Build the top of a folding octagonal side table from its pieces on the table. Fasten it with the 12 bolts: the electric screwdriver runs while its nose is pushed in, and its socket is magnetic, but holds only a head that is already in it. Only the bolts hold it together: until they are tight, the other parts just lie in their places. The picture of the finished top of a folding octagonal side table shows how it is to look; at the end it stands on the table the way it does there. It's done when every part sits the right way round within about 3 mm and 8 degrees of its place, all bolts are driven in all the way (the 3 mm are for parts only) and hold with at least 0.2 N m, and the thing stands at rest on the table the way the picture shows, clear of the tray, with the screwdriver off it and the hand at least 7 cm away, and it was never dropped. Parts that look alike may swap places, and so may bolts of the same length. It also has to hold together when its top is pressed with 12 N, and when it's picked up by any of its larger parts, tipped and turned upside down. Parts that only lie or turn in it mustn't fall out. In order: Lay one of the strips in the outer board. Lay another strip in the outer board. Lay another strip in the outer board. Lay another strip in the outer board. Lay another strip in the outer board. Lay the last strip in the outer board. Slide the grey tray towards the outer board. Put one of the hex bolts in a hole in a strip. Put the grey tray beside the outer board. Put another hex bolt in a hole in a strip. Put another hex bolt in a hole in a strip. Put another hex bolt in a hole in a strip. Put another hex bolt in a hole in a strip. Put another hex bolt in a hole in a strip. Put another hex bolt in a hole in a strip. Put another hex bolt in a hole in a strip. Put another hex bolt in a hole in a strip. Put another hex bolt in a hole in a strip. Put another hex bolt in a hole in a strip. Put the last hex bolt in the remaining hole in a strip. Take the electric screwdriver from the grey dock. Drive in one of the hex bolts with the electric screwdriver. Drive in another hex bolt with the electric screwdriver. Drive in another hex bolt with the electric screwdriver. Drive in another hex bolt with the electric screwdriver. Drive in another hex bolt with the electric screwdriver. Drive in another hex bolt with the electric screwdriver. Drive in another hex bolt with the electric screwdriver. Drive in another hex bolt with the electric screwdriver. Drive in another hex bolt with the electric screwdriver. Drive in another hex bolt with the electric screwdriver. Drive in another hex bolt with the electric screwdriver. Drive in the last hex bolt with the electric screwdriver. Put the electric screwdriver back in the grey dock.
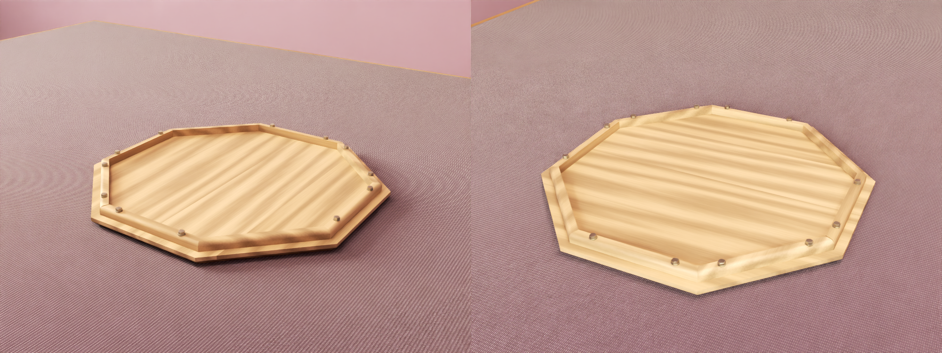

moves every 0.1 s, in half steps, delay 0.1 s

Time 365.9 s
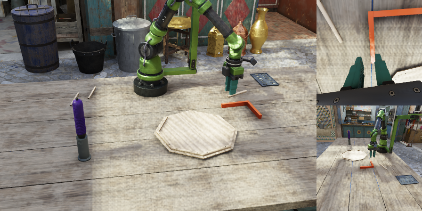C530 R583672591500600500535500406026e525567609

R557520588500480500500e538522498
R550522579502484500500e539526491
R542522568502486498500e537526490
R530526548500490498500
R517532528500494500500
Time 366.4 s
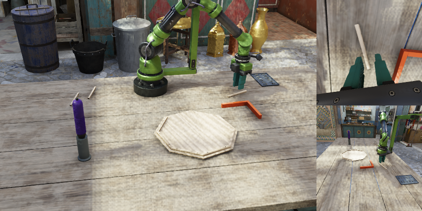C530 R597677613500600500550500413026e535573609

R508532513
R503524504
R500514500
hold
hold
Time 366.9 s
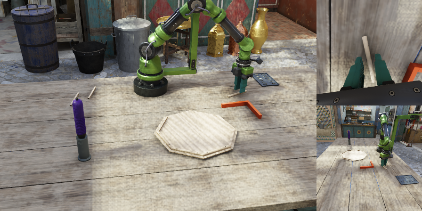C530 R600684617499600500552500415026e540577609

hold
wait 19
R495504497
R489508494e496500488
R489512494500500498500
R493512497
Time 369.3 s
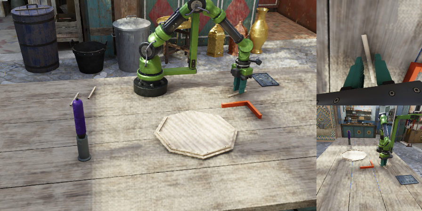C530 R598685616500600500552500415026e540577608

R495510497
R498508498
R500508498
R500506500
R500504500
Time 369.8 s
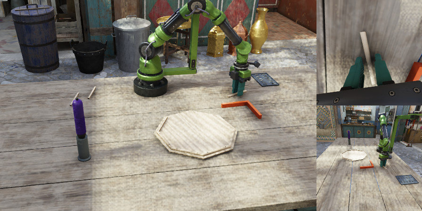C530 R597688615500600500552500415026e540577608

hold
hold
R500500500500500500474
hold
hold
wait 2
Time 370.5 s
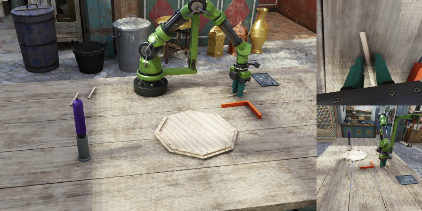C530 R597688615500600500552500415020e541578608

hold
hold
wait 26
R500498500
R500486500
R500472500
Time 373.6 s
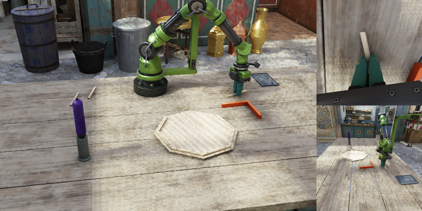C530 R597688615500600500552500415008e541578608

R502460498500496498500
R501456494501492496500
R502462489501486492500
R502472488500480488500
R503482481499474484500
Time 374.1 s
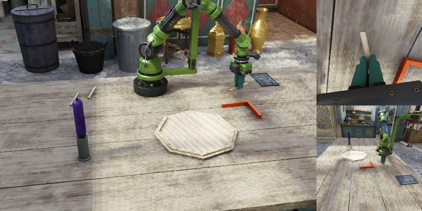C530 R598678614505600500559497419008e534573608

R504490477501470480500
R504494477501468480500
R502496477499468480500
R502496477499468480500
R502496477501470480500
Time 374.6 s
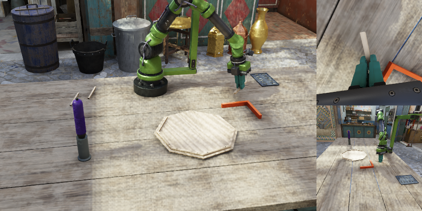C530 R598676608523597504578484439008e526569603

R503496479501470480500
R503496481501468480500
R501496480501468480500
R502498477501468480500
R503498479499470480500
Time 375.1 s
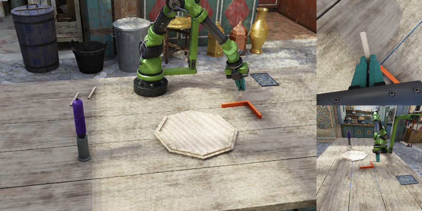C530 R599674602539591514588468464008e519571593

R503498479499470480500e465534433
R503498479501468480500
R503496479501468480500
R501496482499470480500
R499498482499470480500
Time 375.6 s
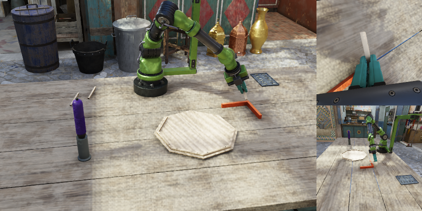C530 R600674596549583527587451491008e509580575

R499500480501468482500
R498500478501468482500
R498500478501468480500
R499500480499470480500
R499500482499470480500
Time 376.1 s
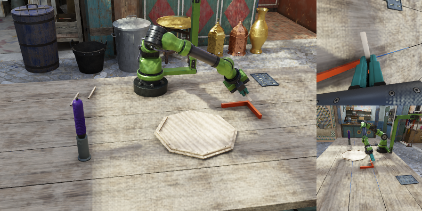C530 R599674591554573543575436515008e499598560

R499502482499468480500
R497502480501468480500
R497502480501468480500
R495504481499468480500
R495504481499470480500
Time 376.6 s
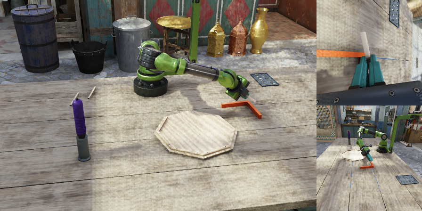C530 R599674586552562559554423534008e493617552

R497506480499472482500
R497506484499474484500
R498514488500478488500
R498522490498484490500
R499526494499490494500
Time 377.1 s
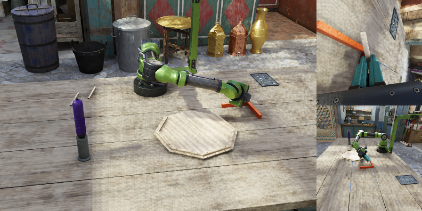C530 R598677581545555570532417545008e495628550

R499524496e504524499
R500520498
R502514498
R502510500
R500508500500500498518
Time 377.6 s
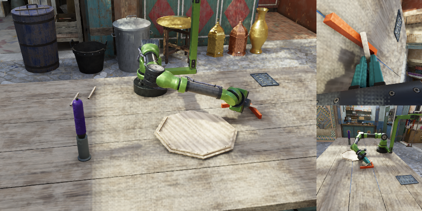C530 R598682581544554571529416546008e497634550

hold
R500502500500500500500
hold
hold
hold
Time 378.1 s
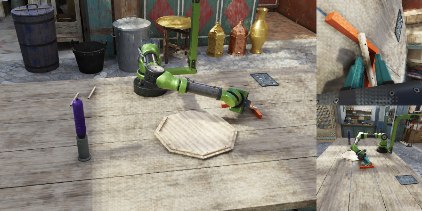C530 R598683581544554571529416546026e497634550

hold
R500500500496500503500
R500500500491500506500
R500500500484500511500
R500500500478500514500
R500500500472500517500
R500500500469500519500
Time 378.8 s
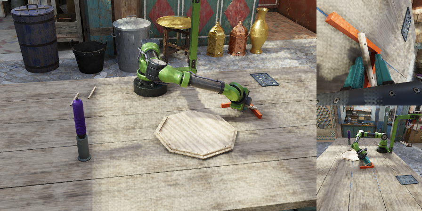C530 R598683581540565565535424555026e499627551

R500502498467500522500
R500502498467500522500
R500500500467500520500
R498500500467500520500
R498500498467500522500e544450535
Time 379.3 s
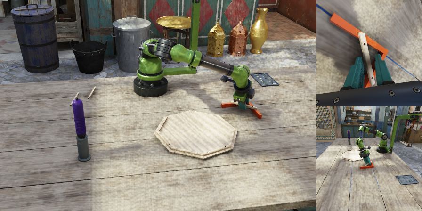C530 R598683580525588541547452574026e509607557

R500500498469500521500
R500500498469500519500
R500502498471500519500
R500500500476500516500
R498498500482500511500
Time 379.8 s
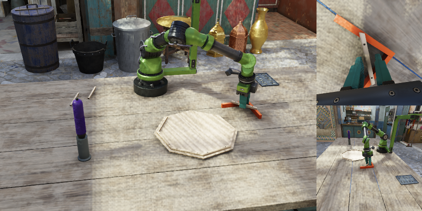C530 R597683580508599513553485584026e521596567

R498500498487500508500
R500502500491500506500
R500500500492500503500
R498500500496500503500
R500500500498500502500
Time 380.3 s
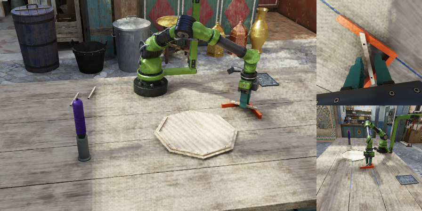C530 R597683580500600501553499585026e527592573

R500500500
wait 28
R500500500500500500474
hold
hold
hold
